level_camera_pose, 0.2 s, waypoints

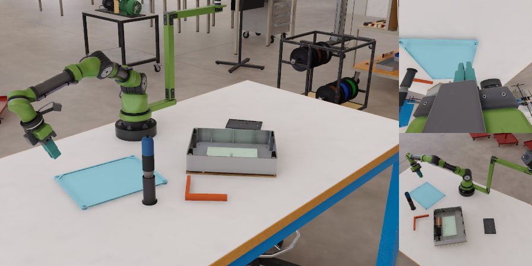R -466 688 1458, 31 91 28, -73 4 68, 6. Camera 803, 0 39 92, 100 0 0
R383672615531591528427504568006

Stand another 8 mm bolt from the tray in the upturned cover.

R383685615530591528426504567006
